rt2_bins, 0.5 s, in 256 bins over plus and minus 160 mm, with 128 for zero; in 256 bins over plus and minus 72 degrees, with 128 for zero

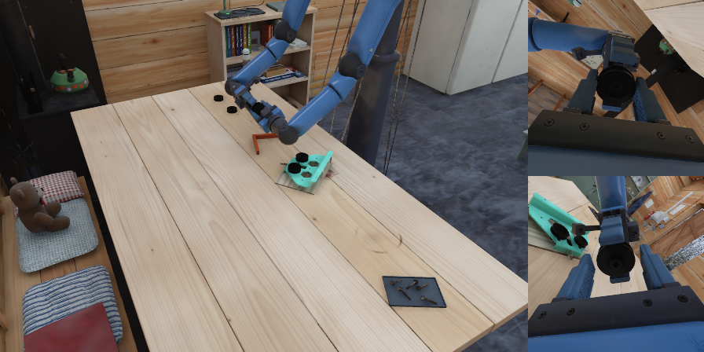R 460 -19 180, 1 100 0, 50 -1 87, 64. L 459 -9 181, 0 -100 0, 86 0 -50, 50. Base. Camera 1119 1223 891, -39 -70 -60, -88 48 1

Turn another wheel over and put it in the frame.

0 127 102 127 125 128 129 80 129 151 126 131 128 128 145 128 128 128
